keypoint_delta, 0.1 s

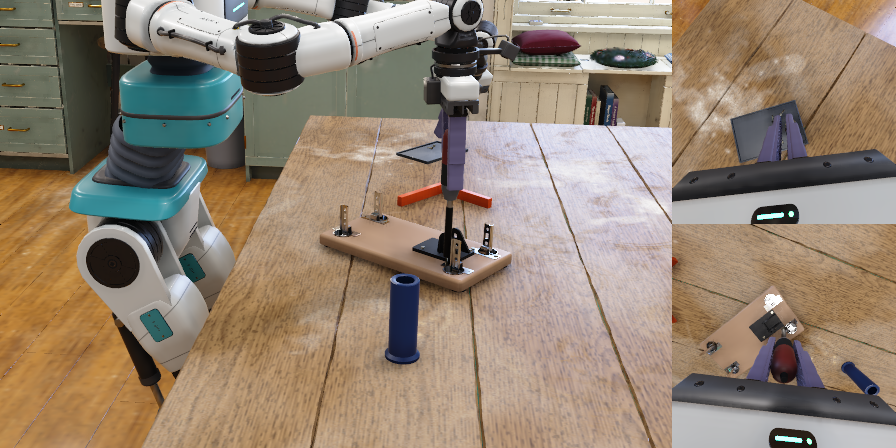R 186 448 1345, 3 100 0, 7 0 -100, 33. L 257 573 2070, -25 91 34, 81 0 59, 9. Base. Camera 619, 0 36 93, 100 -1 0

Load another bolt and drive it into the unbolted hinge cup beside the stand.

R500500499501500468496500533 L500500500504500503496500497 B500500500
